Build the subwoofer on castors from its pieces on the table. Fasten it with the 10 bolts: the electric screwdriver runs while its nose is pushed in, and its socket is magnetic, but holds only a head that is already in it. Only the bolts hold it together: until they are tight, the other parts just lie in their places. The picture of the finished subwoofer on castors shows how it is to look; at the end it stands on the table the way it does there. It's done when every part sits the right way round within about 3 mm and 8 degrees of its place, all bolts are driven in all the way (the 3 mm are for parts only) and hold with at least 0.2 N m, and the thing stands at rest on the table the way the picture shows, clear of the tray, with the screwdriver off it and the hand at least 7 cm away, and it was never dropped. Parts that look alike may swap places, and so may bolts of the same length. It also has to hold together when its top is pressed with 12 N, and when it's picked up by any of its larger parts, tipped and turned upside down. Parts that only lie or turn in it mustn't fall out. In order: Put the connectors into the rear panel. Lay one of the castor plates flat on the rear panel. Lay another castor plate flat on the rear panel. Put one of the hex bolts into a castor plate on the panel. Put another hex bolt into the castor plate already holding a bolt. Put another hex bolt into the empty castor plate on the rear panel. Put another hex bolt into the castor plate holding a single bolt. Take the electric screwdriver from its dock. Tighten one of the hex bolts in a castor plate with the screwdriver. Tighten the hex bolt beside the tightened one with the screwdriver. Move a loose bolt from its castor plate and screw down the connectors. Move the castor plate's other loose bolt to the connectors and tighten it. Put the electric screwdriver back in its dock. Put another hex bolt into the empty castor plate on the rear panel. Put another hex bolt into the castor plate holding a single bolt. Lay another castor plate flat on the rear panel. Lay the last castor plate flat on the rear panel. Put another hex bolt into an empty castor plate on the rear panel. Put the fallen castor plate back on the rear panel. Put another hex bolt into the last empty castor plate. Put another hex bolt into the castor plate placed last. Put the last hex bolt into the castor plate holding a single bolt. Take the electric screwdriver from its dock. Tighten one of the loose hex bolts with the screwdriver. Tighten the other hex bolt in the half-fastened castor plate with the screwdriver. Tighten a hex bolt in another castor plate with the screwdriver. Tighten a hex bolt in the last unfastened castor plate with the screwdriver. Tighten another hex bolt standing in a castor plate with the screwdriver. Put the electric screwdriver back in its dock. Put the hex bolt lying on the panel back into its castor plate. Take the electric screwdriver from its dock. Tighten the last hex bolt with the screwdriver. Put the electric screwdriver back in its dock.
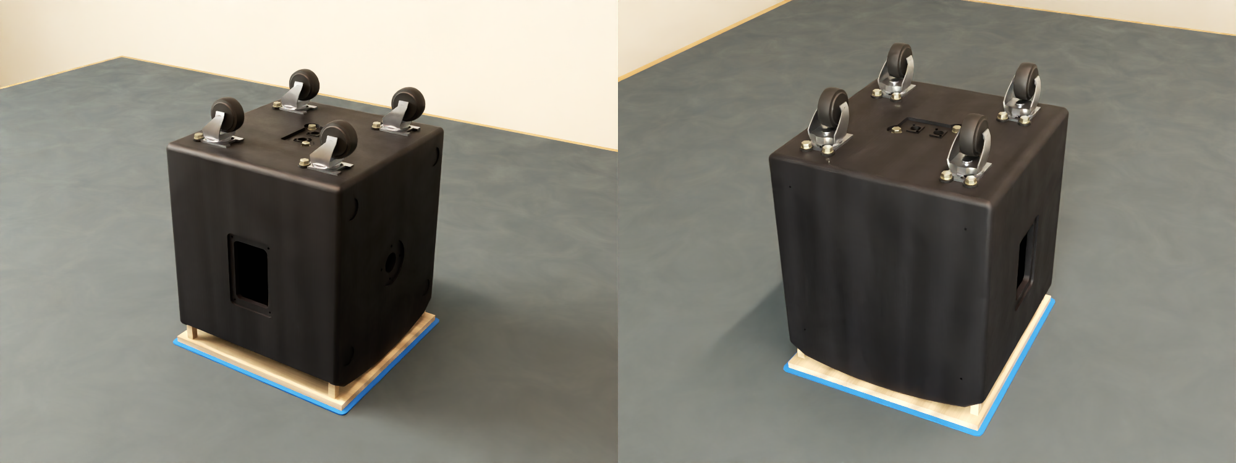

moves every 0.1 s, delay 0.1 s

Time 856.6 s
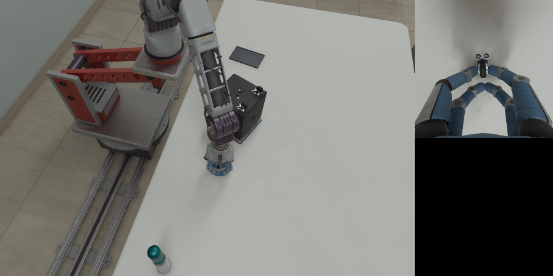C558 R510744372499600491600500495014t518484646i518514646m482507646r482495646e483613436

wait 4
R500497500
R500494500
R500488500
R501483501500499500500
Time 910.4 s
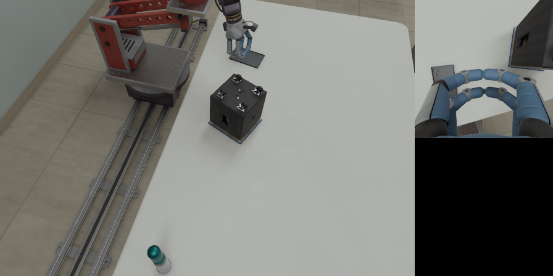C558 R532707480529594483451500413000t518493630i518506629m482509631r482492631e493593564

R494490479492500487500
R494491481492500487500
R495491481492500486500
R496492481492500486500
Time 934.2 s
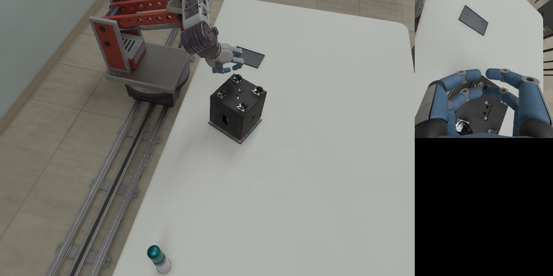C558 R520694452543581540589454498007t518488630i518511631m482511631r482489631e485646520

R498499501485471510500
R498499500485471510500
R498499500485472510500
R497499499485472510500
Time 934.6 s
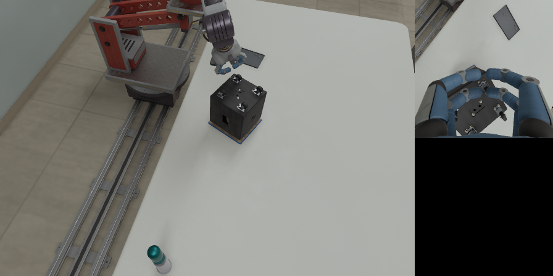C558 R518695451515593533586471543007t518488630i518511631m482511631r482489631e493642523

R497498500485472509500
R498500500486474509500
R498503500488478508500
R499508499491484506500
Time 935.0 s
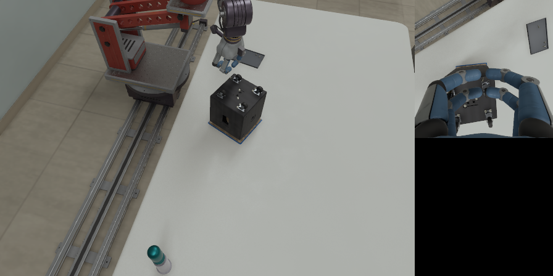C558 R516695451493599515564492576007t518488630i518511631m482511631r482489631e498627531

R500510500495491503500
R500511500497496501500
R499509500
R500506500
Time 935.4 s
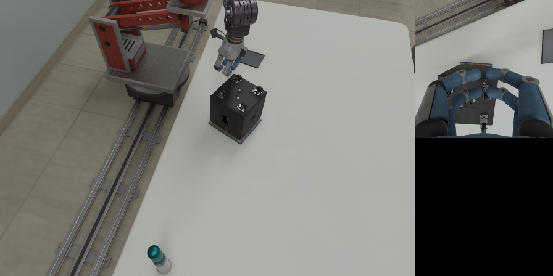C558 R516699450488599507555500584007t518488630i518511631m482511631r482489631e500622536

R500503501
hold
hold
hold
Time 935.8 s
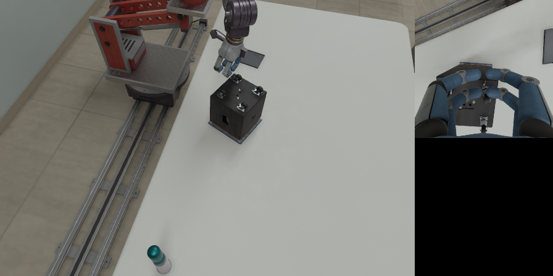C558 R516700450488599507555500584007t518488630i518511631m482511631r482489631e500621536

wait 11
R500502500
R501506499
R501510499
R501511499
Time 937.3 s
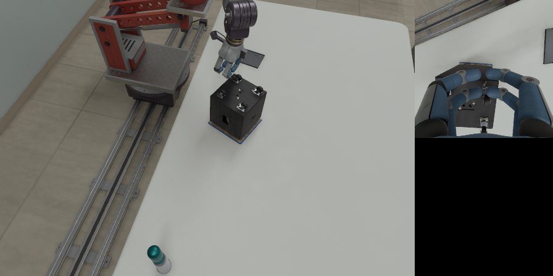C558 R516701450488599507555500584007t518488630i518511631m482511631r482489631e500622536

R501510500
R501509500
R501508500
R500507500
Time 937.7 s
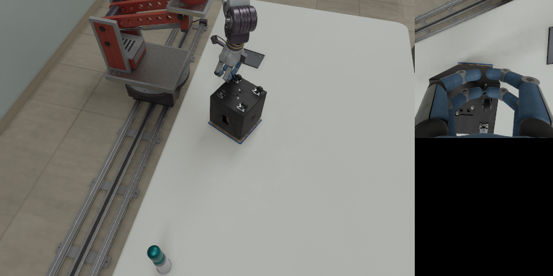C558 R516706450488599507555500584007t518488630i518511631m482511631r482489631e500623535

R500505500
hold
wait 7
R500501501
R500502501500501500500
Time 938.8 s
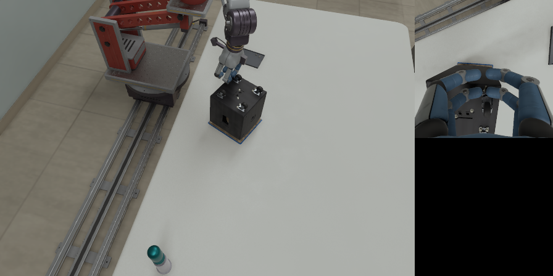C558 R516707450488599507555500584007t518488630i518511631m482511631r482489631e500623534

hold
hold
hold
hold
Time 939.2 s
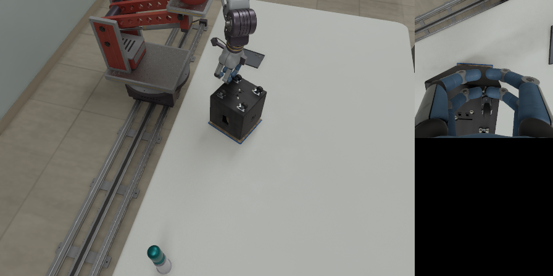C558 R516708450488599507555500583007t518488630i518511631m482511631r482489631e500623534

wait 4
Rt500502500i500498499m500498500r500502500
Rt500505500i500494499m500495500r500505500
hold
Rt500504500i500495500m500495500r500505500
Rt500499500i500499500m500499499r500501499
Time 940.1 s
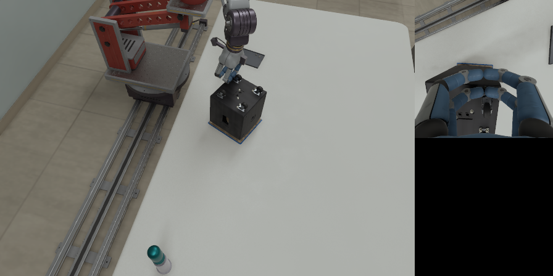C558 R516707450488599507555500583000t518492631i518507631m482509631r482492631e500623534

Rt500501499i500498499m500497498r500503498
Rm500496498r500504498
hold
Ri500498499
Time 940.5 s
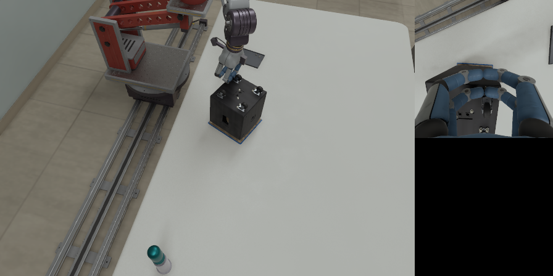C558 R516707450488599507555500583000t518492631i518506631m482509631r482492631e500623534

hold
hold
hold
R500501500
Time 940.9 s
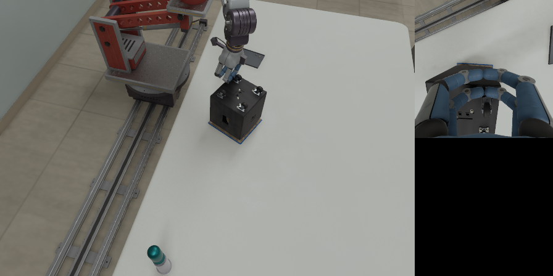C558 R516707450488599507555500583000t518492631i518506630m482509631r482492631e500623534

R500500500
R501499500
R500498500
R500497499
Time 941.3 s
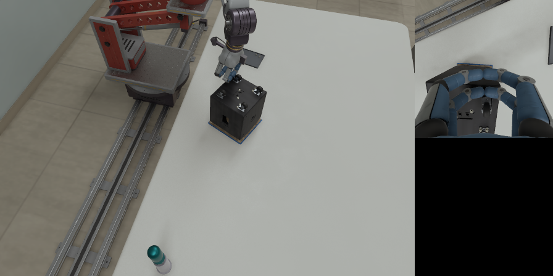C558 R516707451488599507555500583000t518492631i518506630m482508631r482493631e500623535

R499496499
R500496500
hold
hold
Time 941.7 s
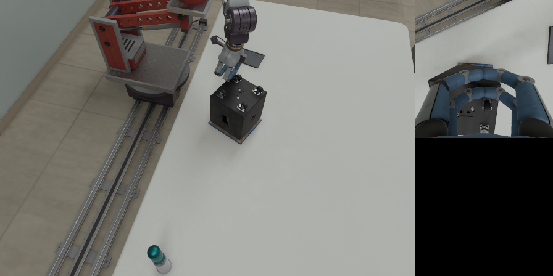C558 R516706450488599507555500583000t518493630i518505630m482506630r482495630e500623535

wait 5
Rm500499499r500501499
Rt500499500i500502500m500502500r500498500
Rt500496500i500505500m500504500r500495500
Ri500506500m500505500r500494500
hold
hold
hold
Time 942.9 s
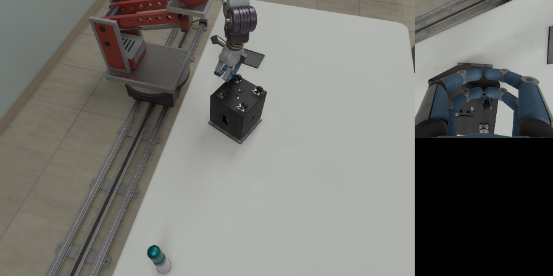C558 R516706450488599507555500583005t518489630i518510630m482510630r482489630e500623535

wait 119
R500499500
R500497501
R500493501
R499486500
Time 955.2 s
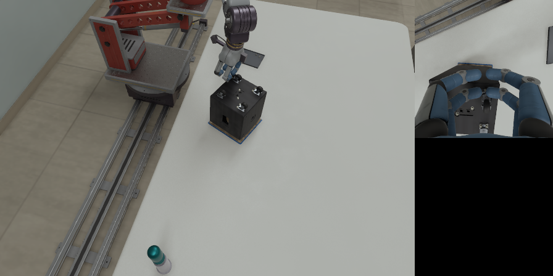C558 R516705451488599507555500583007t518489630i518511630m482511630r482488630e500622535

R500482499
R501480499
R502482500
R500485501
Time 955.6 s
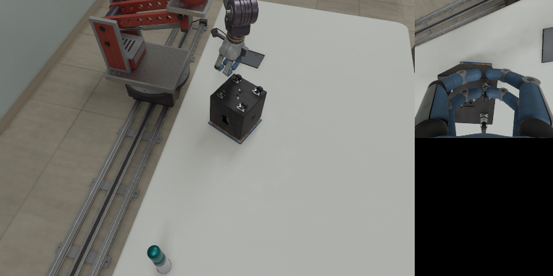C558 R517697450488599507556501583007t518489630i518511630m482511630r482488630e500621536

R500491501
hold
R500499500
hold
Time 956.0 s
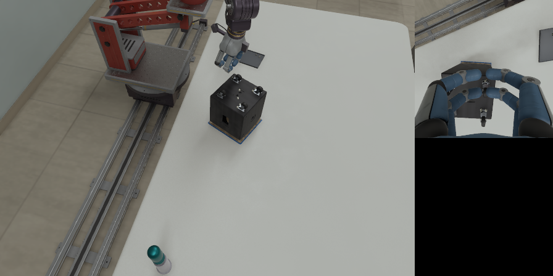C558 R517694451488599507556501583007t518489630i518511630m482511630r482488630e500620537

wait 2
B501499500
B501491500
B500481500
B500476500
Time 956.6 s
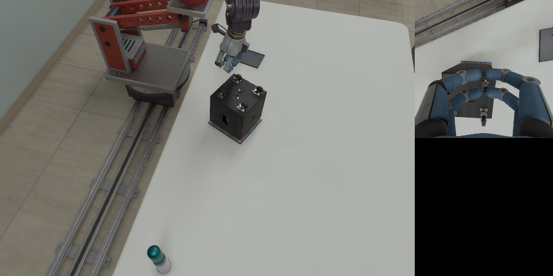C558 R517694450488599507555501583007t518489630i518511630m482511630r482488630e500620535

B500484500
hold
hold
hold
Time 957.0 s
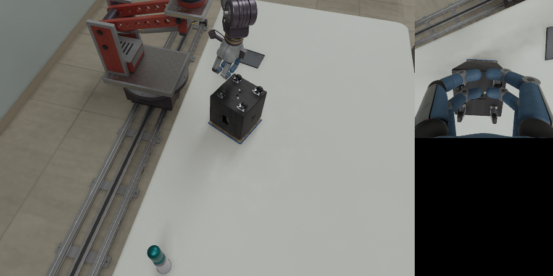C558 R514694443488599507556500583007t518489630i518511630m482511630r482488630e498620529

hold
hold
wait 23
R500498500
R500492500
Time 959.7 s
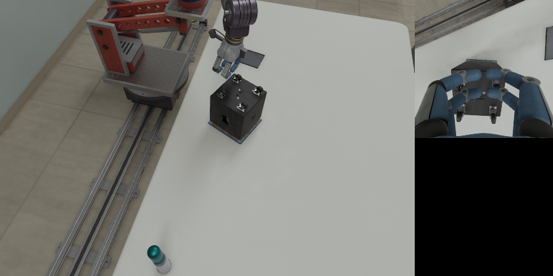C558 R515694443488599507556500583007t518489630i518511630m482511630r482488630e498620529

R500485499500502500500t501497500i500503500m500503500r500498500
R500480498499506500500t501494500i500506500m500506500r500494500
R500479497498512501500t500491500i500509500m500509500r500491500
R500483495498518501500t500489501i500511500m500511500r500489500
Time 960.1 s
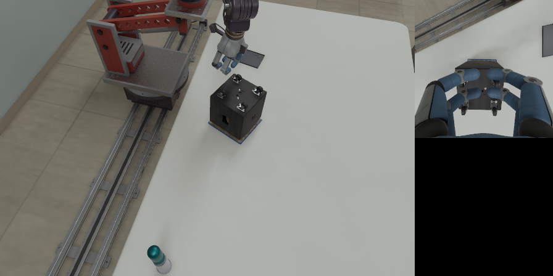C558 R515687443489599507560501580014t519485630i518515630m482515630r482485630e498620529

R501490494498523501500t500488501i500512500m500512500r500488500
R500497494497528501500t500488501i500512500m500512500r500488500
R500499494496532502500t500489503i500512504m500512504r500488504
R500500494496534502500t500489508i500512509m500512509r500488509
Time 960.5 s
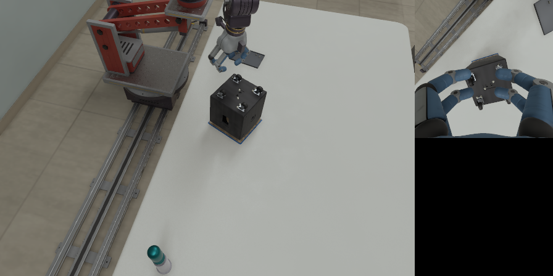C558 R515684441490599507584505553042t519471632i518528630m482528630r482472630e498622528

R501500495496534502500t500489512i500512513m500512513r500488513
R500500495496533501500t500489512i500511512m500511512r500489512
R499500495496533501500t500489508i500511508m500511508r500489508
R498499496496533501500t500490503i500510504m500510504r500490504
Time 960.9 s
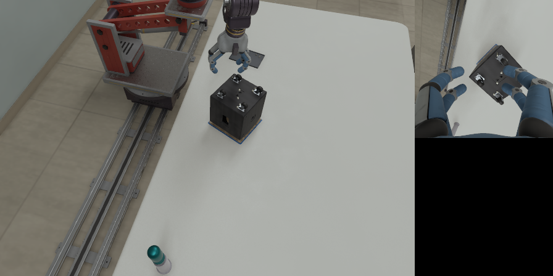C558 R515684439490599506599509513068t519458643i518542643m482542643r482458643e498624526

R499499497497533501500t500489500i500510501m500511501r500489501
R500499498497532501500t500489499i500511500m500511500r500489500
R500500498497531501500t500489500i500512500m500512500r500488500
R500499499497531501500t500491500i500512500m500512500r500488500
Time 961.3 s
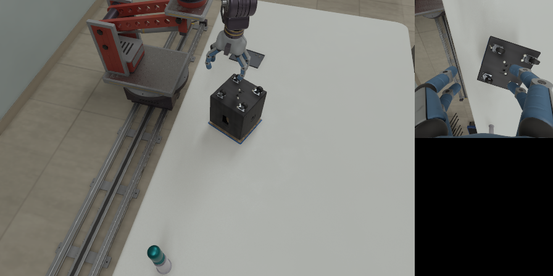C558 R515683437491600505591510461098t519443646i518556647m482557647r482443647e498626525

R500501499497532501500t500490500i500512500m500511500r500489500
R501501499497533501500t500491501i500511500m500511500r500489500
R501500499497534501500t500491500i500508500m500508500r500492500
R502500500497534501500
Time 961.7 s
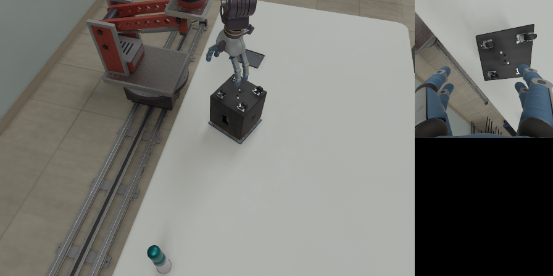C558 R515683437492600504563508423126t519430647i518572647m482572647r482428647e497625525

R502499500497533501500
R503499500497533500500
R503499500497533500500
R503499501498532500500
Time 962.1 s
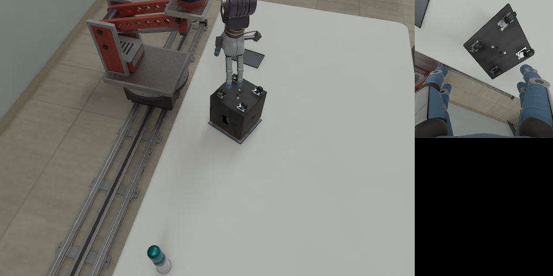C558 R516683437494600503520504402126t519426647i518574647m482574647r482426647e497625526

R504500500498531501500
R504500500498531501500
R505500500498532500500
R505500499498533500500
